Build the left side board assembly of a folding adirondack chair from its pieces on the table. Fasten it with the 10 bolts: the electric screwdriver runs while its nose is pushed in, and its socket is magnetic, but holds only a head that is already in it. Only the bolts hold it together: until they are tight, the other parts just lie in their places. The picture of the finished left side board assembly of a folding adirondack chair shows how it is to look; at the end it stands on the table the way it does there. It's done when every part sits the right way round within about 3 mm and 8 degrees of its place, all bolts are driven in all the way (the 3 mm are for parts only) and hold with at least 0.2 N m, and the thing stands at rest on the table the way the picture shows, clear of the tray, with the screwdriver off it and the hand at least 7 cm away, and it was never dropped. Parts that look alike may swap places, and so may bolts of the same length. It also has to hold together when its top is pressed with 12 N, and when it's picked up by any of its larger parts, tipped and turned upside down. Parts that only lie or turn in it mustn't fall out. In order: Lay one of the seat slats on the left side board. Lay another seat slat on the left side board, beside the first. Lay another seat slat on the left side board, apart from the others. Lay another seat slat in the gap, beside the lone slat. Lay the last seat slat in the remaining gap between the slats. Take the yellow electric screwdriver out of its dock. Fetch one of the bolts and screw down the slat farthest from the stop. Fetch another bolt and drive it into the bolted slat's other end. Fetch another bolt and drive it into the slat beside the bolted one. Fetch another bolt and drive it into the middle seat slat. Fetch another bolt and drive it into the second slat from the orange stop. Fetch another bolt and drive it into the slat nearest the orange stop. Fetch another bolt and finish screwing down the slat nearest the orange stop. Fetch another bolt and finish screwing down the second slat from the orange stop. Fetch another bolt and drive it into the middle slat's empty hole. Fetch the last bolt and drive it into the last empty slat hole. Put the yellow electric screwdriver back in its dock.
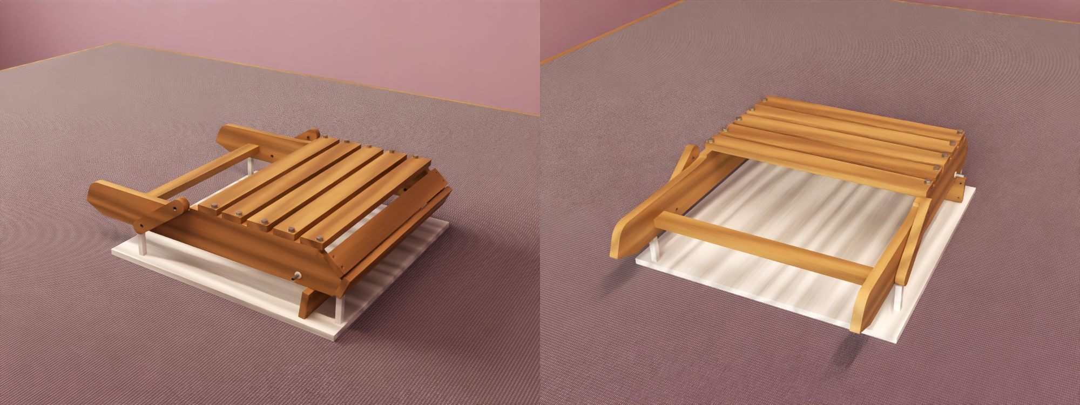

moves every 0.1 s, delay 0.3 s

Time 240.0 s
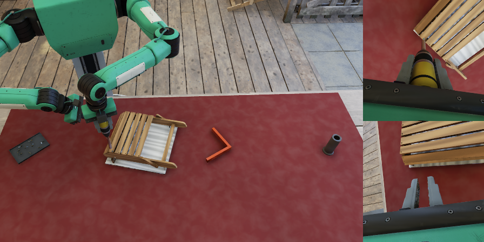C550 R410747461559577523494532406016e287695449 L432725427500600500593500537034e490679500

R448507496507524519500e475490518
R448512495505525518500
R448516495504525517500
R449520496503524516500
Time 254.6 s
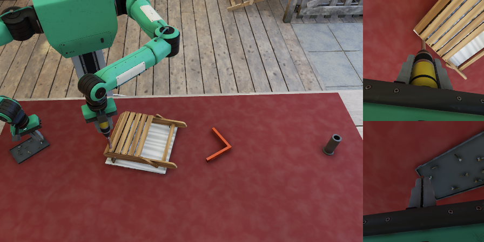C550 R351772451525596510411526462002e254691476 L433725427500600500593500537034e491678500

R536489504494477475500
R537489504493479475500
R537488504491480474500 L500496502
R536488504490481473500 L500491502
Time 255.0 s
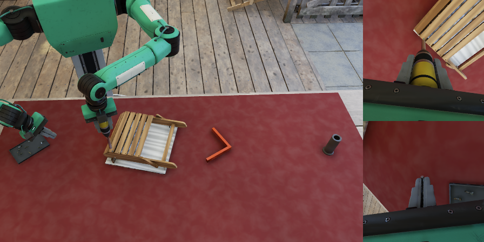C550 R367768452551584520445550433002e256692473 L433725427500600500593500537034e491678500

R536489503489483473500 L499485504
R537489503487485473500 L496481509
R537489504486487472500 L492480516
R536488503485488472500 L487482524
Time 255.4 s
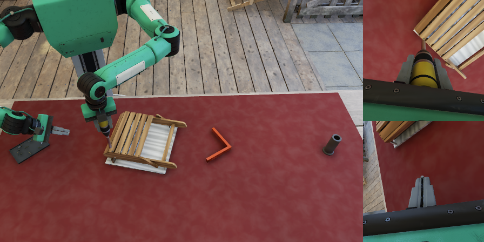C550 R385763453575559530494551414002e262701469 L432722427500600500593500537034e491676500

R535488503484490472500e519539497 L482485531
R534489504485493473500 L478488537
R531490504487495477500 L475491539
R526491505490497483500 L476493537
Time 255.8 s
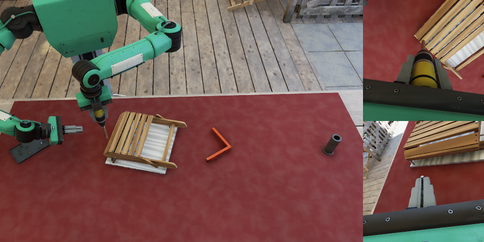C550 R399758453587534535525530408002e267712468 L428716435500600500593500537034e492674501

R520493506493498489500 L480498533
R513495505496499494500 L485503525
R507498504 L491507516
R503499503 L495509508
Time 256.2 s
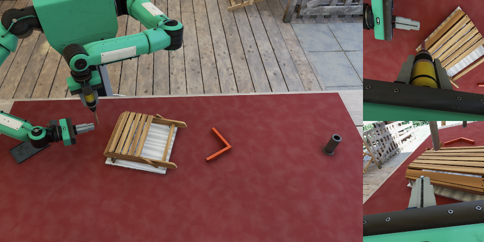C550 R412755455592513537537504407002e275728468 L417713450500600500593500537034e494672502

L498509504
L500505502
L501501501
R500498501
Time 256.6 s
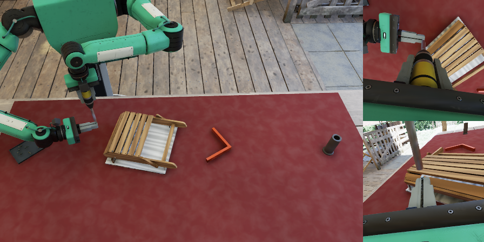C550 R414754456592510537537501407002e278731468 L414717456500600500593500537034e494674502

L500499502
hold
hold
hold
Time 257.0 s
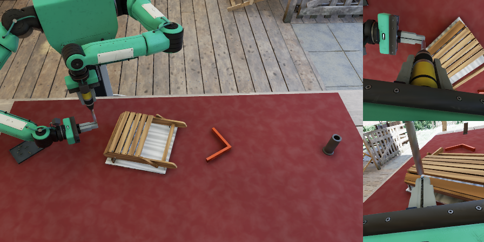C550 R414754456592510537537501407002e278731468 L414718456500600500593500537034e494675502

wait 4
R501499501
hold
hold
L501499501
L502501501
L502503501
L501502501
L500502501
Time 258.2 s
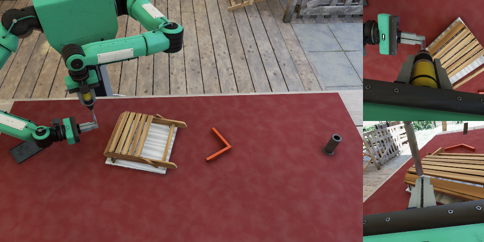C550 R414754456592510537537501407002e278731468 L414718456500600500593500537034e494675502

L500502501
L501503502
L501504502
L501504502
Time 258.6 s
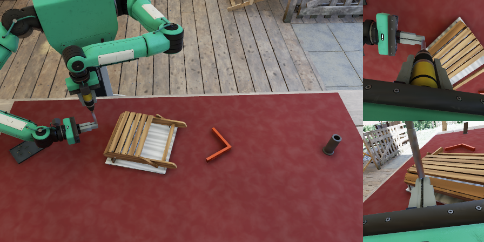C550 R414754456592511537537501407002e278731468 L414720456500600500593500537034e494676502

hold
L500503502
L500503501
hold
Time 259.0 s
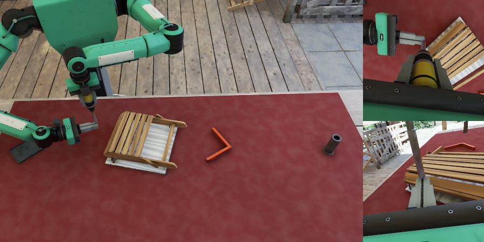C550 R414755456592511537537501407001e278731468 L414721456500600500593500537034e494676502

hold
L500502502
L500503501
hold
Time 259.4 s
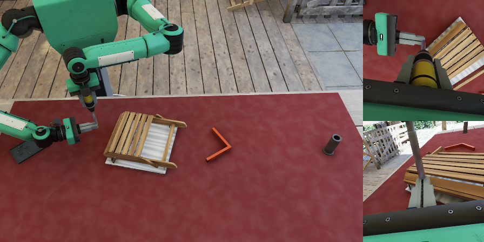C550 R414754456592511537537501407002e278731468 L414721456500600500593500537034e494677501

hold
L500500502
L500497502
L500496501
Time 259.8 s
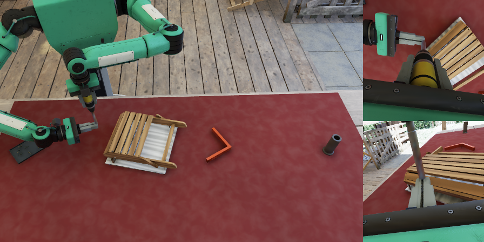C550 R414754456592511537537501407002e278731468 L414722456500600501593500537034e494677501

L500498501
hold
hold
hold
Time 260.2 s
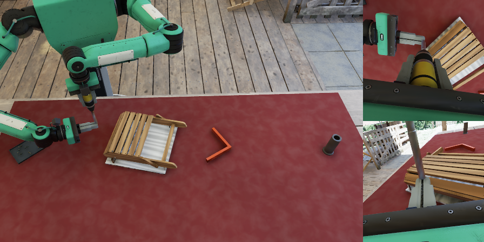C550 R414754456592511537537501407002e278731468 L414720456500600501593499537034e494676501

hold
R500499502500500500514
hold
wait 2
L500495501
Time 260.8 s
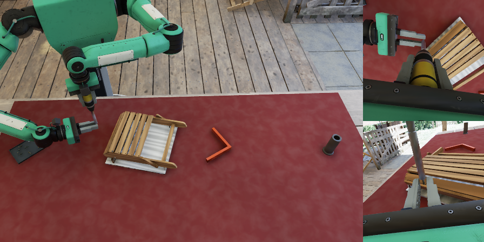C550 R414754456592511537537501407016e278731468 L414721456500600500593500537034e494676501

L500491501
L500489501
L500488502
R501499501 L500490502
hold
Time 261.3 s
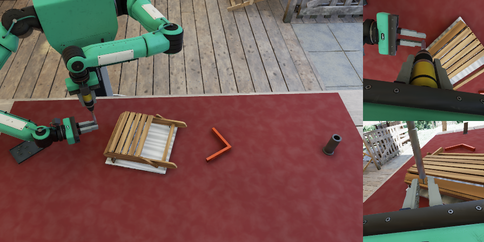C550 R414754456592510537537501407016e278731468 L414719455500600500593500537034e494676501

hold
hold
hold
hold
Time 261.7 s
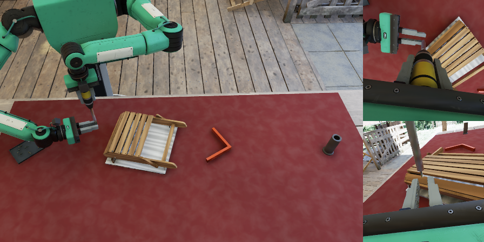C550 R414754456592510537537501407016e278731468 L413716455500600500593500537034e493674501

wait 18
L502498502
L506497506
R502499501500500501493 L511497512
R507498501499500503500 L519498519
R514496500497500507500 L527500526
R524496497494499513500 L534502532
